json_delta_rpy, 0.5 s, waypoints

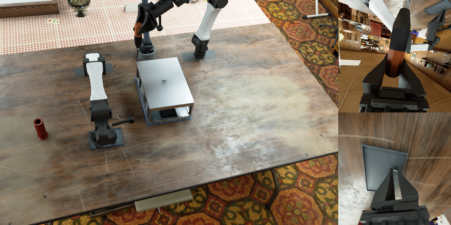R 538 -291 777, -1 2 -100, 94 33 0, 13. L 173 -97 1076, 27 -90 -33, 96 29 0, 34. Camera 1401 -410 2071, -58 25 -78, 29 95 9

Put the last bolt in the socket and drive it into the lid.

{"right": {"position": {"x": -0.1, "y": 0.0, "z": 0.0}}, "left": {"position": {"x": 0.0, "y": -0.5, "z": -4.0}, "rotation": {"roll": -0.2, "pitch": -0.1, "yaw": 0.0}, "grip": 0.32}}
